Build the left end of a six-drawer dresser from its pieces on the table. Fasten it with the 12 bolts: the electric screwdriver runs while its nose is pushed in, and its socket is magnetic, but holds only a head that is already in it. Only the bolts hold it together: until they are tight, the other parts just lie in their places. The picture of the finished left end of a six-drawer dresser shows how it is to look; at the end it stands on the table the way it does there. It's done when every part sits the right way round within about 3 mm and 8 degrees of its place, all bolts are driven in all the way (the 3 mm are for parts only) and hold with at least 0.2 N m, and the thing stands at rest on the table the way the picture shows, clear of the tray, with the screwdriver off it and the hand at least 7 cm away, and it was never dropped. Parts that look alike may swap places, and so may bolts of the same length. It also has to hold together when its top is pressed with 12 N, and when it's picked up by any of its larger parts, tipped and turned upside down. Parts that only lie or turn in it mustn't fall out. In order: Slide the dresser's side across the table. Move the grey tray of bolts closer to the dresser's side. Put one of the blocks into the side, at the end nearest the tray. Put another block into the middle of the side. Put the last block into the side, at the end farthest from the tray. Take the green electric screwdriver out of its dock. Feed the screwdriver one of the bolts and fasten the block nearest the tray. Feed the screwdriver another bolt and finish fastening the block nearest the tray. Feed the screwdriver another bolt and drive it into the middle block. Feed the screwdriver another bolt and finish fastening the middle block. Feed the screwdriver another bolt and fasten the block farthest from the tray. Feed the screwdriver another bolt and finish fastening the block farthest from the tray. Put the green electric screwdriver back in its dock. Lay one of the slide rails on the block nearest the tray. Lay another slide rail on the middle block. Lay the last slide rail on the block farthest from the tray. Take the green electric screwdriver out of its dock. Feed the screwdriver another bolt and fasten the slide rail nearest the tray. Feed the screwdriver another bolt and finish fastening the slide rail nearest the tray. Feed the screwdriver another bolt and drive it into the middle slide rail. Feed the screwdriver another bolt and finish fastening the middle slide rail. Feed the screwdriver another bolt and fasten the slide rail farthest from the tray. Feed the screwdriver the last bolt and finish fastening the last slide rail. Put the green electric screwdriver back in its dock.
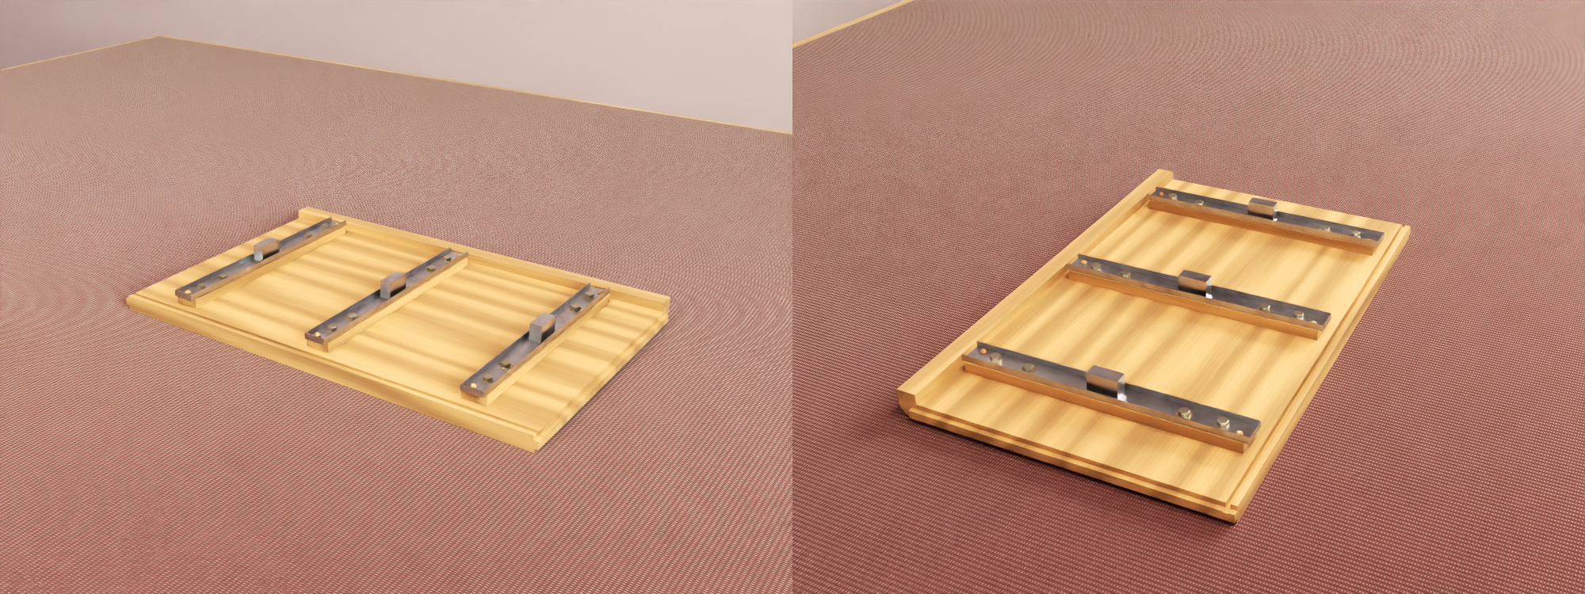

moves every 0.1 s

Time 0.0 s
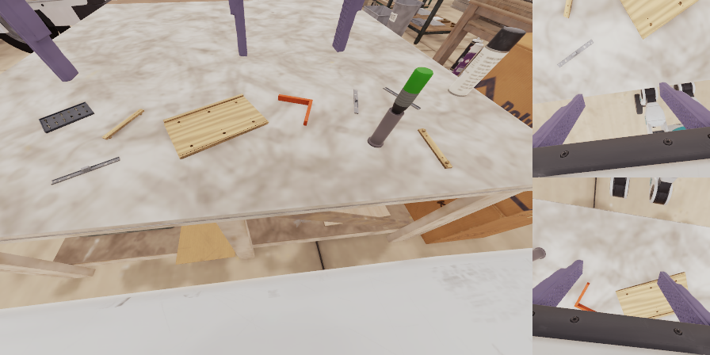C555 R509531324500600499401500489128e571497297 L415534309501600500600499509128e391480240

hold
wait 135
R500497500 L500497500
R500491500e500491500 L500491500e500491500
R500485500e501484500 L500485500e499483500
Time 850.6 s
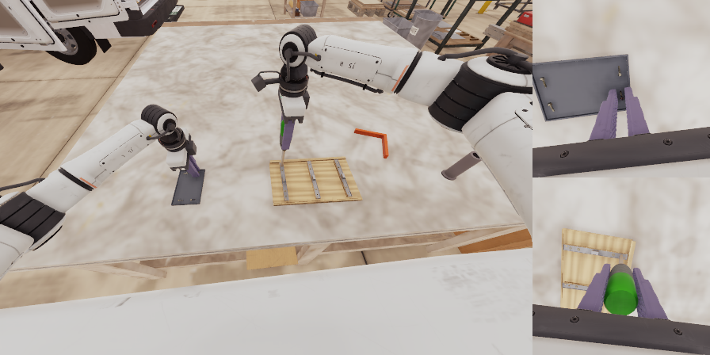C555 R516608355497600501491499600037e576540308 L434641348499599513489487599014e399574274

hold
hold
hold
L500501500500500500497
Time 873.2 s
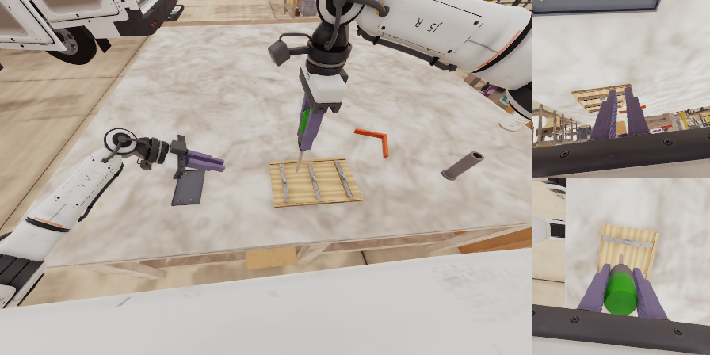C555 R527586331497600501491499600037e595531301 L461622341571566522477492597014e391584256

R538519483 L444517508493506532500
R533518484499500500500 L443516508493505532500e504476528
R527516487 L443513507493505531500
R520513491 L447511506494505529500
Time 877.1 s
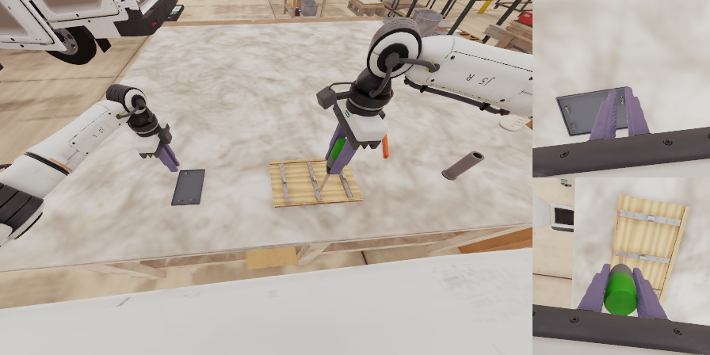C555 R545598323497600500491500600037e613538289 L418633347500600501496499600014e396567276

hold
hold
hold
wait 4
R500500500
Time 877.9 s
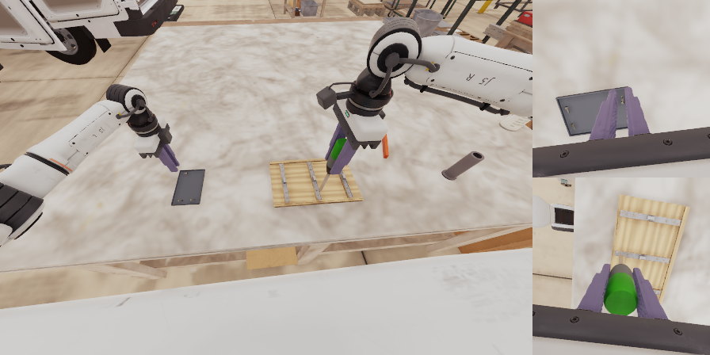C555 R545598323497600500491500600037e613538289 L418633347500600501496499600014e396567276

R500503500
R501506499
R501509499
R500510499
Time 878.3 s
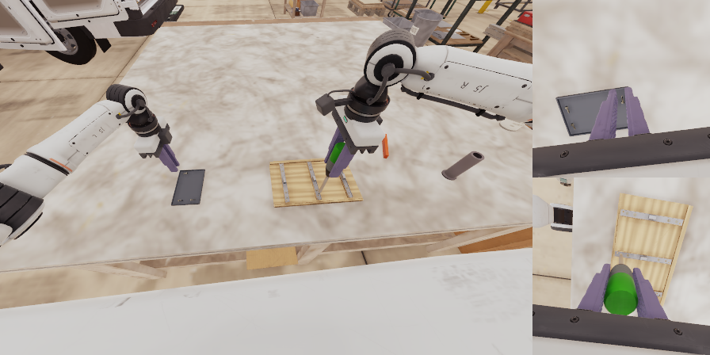C555 R545602323497600500491500600037e613539289 L417633347500600501496499600014e396567276

R500507499
R500504499
R500502500
R500502500
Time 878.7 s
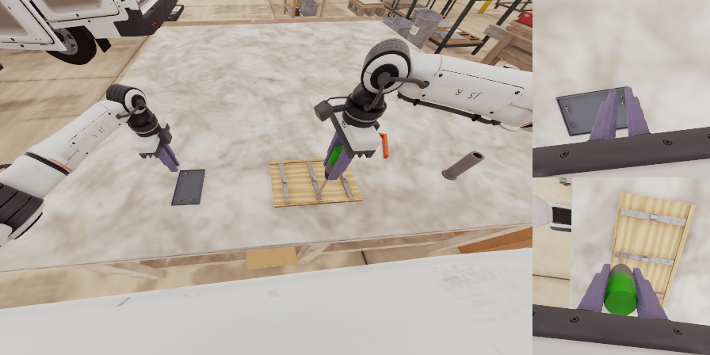C555 R545604322497600500491500600037e613540289 L418633347500600501496499600014e396567276

R499501500
R499500500
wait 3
R500499500
hold
hold
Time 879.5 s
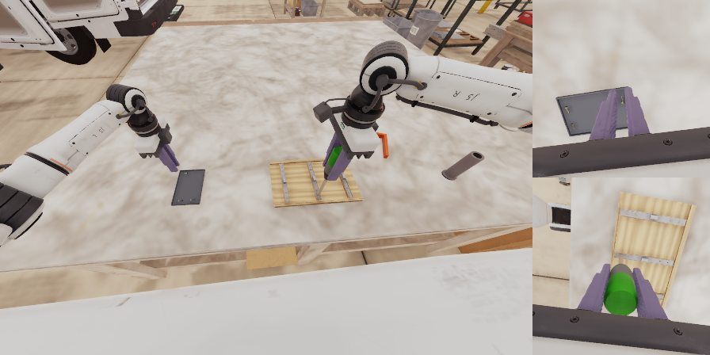C555 R545605322497600500491500600037e613541289 L418633347500600501496499600014e396567276

R500501499
R501503499
R501504499
R499504499
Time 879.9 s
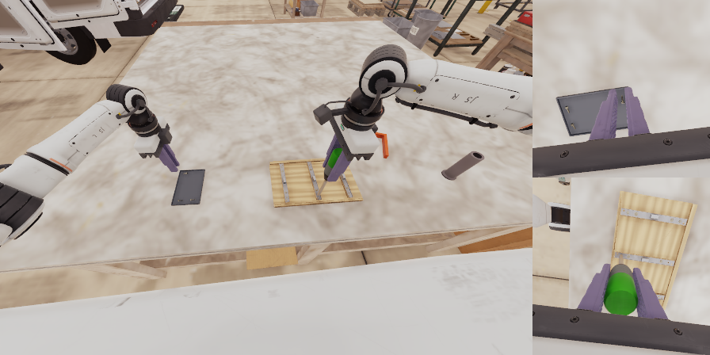C555 R545606322497600500491499600037e613541289 L418633347500600501496499600014e396567276

R499505499
R500504499
R500503499500500501500
R501503499
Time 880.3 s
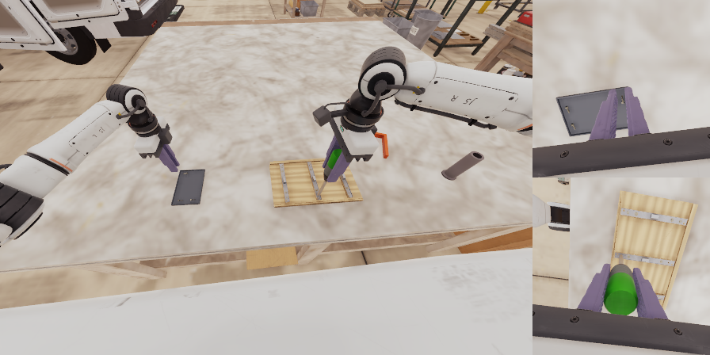C555 R545607322497600501491499600037e613541289 L418633347500600501496499600014e396567276

hold
R500503500
hold
hold
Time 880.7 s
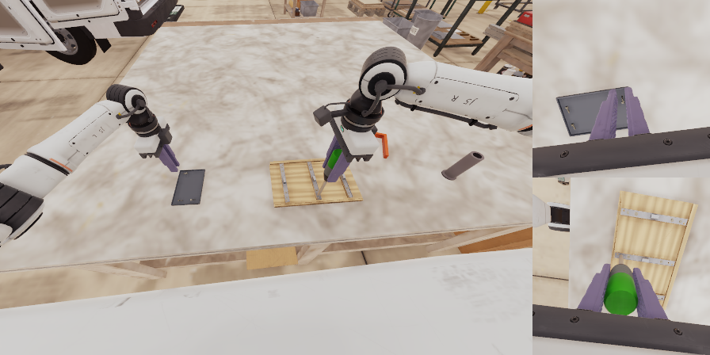C555 R546607322497600501491499600037e613541288 L418633347500600501496499600014e396567276

hold
hold
Re499513499
R500503499
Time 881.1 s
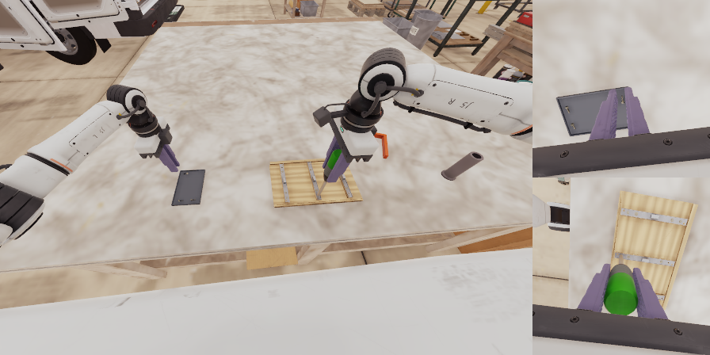C555 R546607322497600501491499600037e613544288 L417633347500600501496499600014e396567276

R500504499
hold
hold
hold
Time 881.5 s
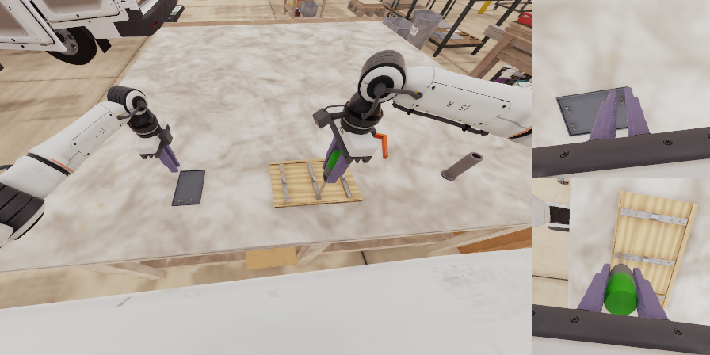C555 R546608322497600501491499600037e613545288 L418633347500600501496499600014e396567276

R500504500
hold
hold
hold
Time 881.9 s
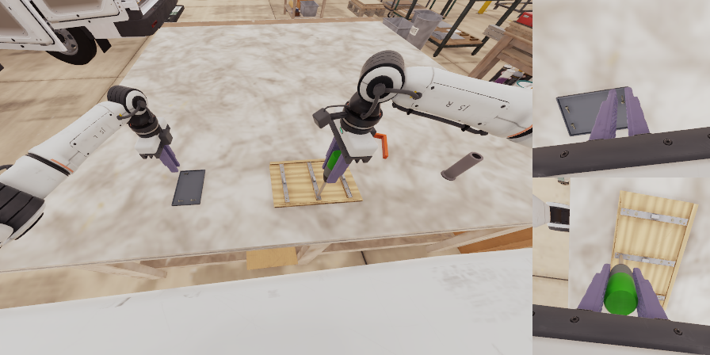C555 R546608322497600501491499600037e613545288 L418633347500600501496499600014e396567276

hold
hold
R499504500
hold
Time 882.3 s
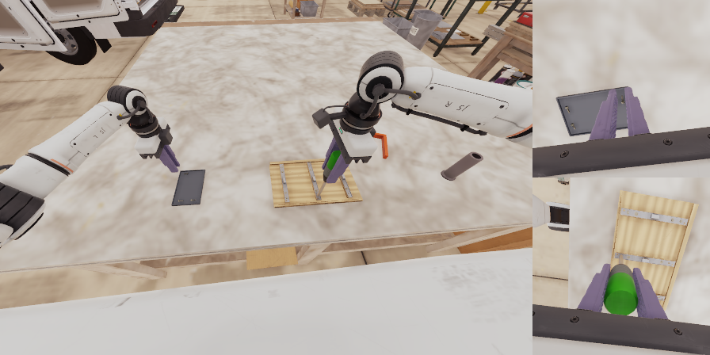C555 R545608322497600501491499600037e613545288 L418633347500600501496499600014e396567276

hold
R500503499
hold
hold
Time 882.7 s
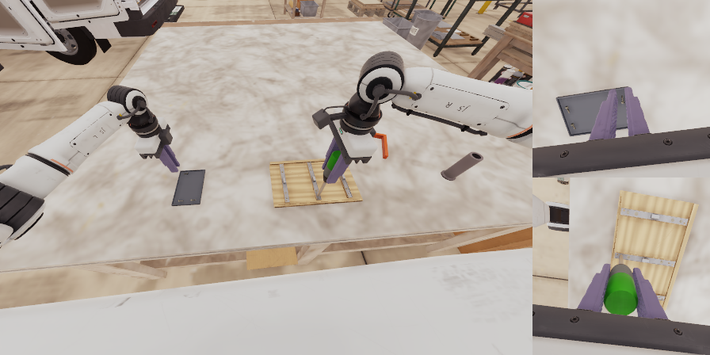C555 R545608322497600501491499600037e613545288 L418633347500600501496499600014e396567276

R500504500
hold
hold
hold
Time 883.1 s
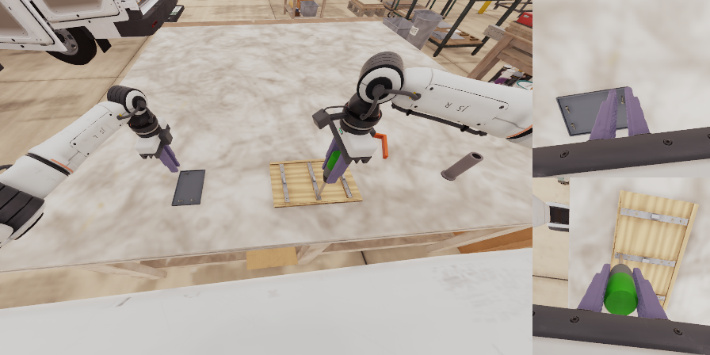C555 R546608322497600501491499600037e613545288 L418633347500600501496499600014e396567276

hold
R500504499
hold
hold
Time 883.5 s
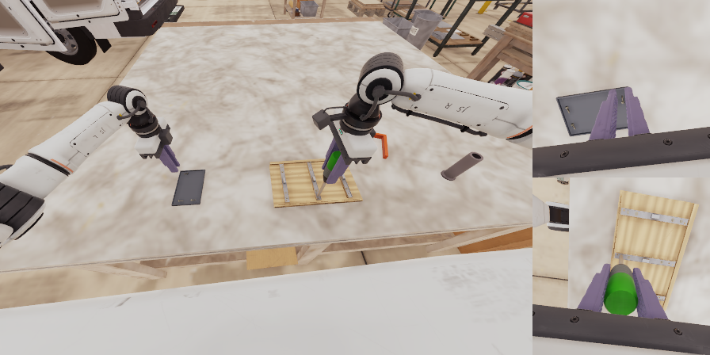C555 R546608322497600501491499600037e613545288 L418633347500600501496499600014e396567276

hold
R500504500
hold
hold
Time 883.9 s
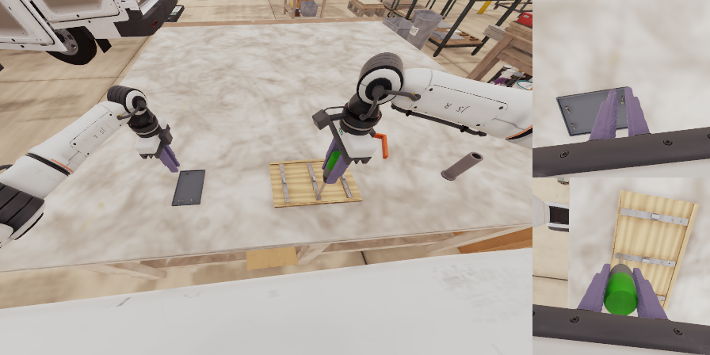C555 R546609322497600501491499600037e613546288 L418633347500600501496499600014e396567276

hold
hold
hold
hold
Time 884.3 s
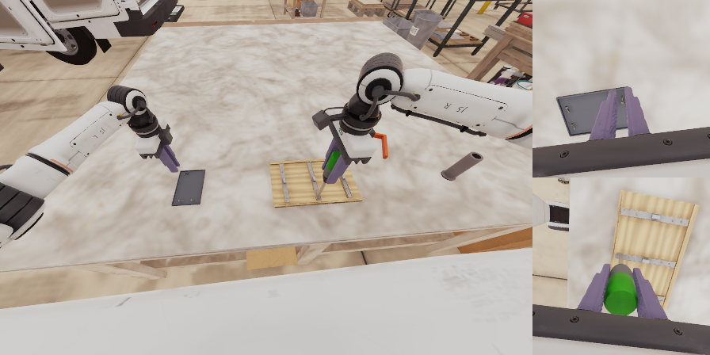C555 R545609322497600501491499600037e613546288 L418633347500600501496499600014e396567276

hold
hold
hold
R500504499
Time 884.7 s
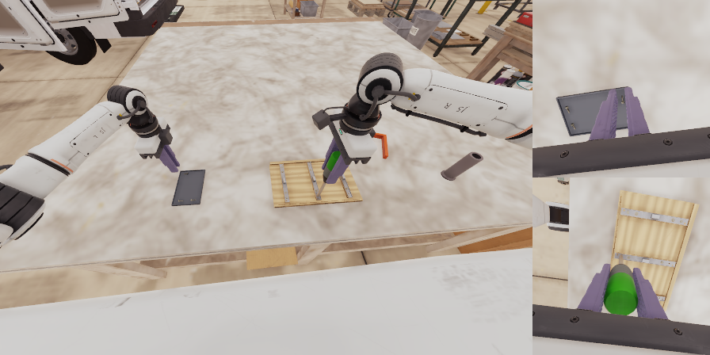C555 R545609322497600501491499600037e613546288 L418633347500600501496499600014e396567276

L502502501501500501500
L505505501503499501500
L508509500505499500500
L511512500507500500500
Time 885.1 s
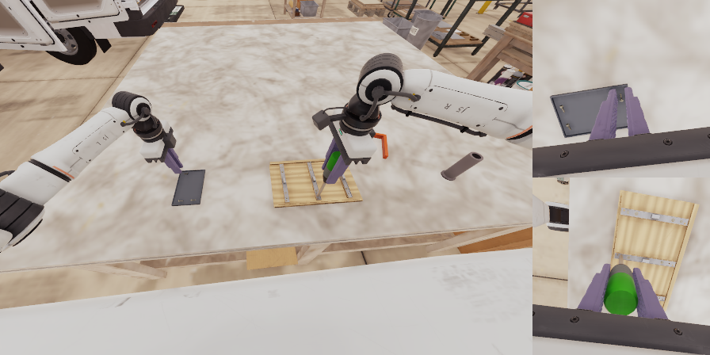C555 R545609322497600501491499600037e613546288 L420636347500600507495493600014e395569274

L512513500507500500500
R500504500 L509512500505500500500
L505510500
L501508501
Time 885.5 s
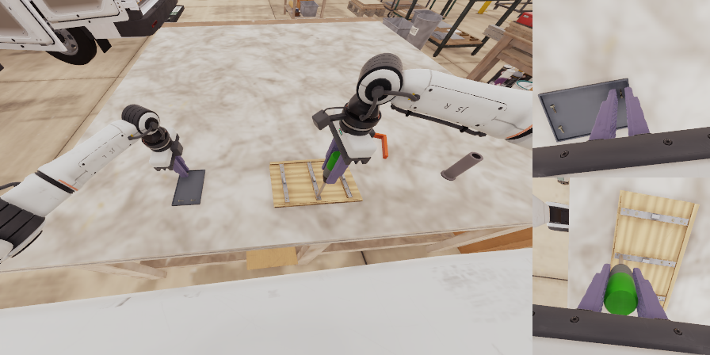C555 R546609322497600501491499600037e613546288 L424641347500599513495487599014e394572271

L500505500500499500500
L500503500
hold
L499501500500500500497
hold
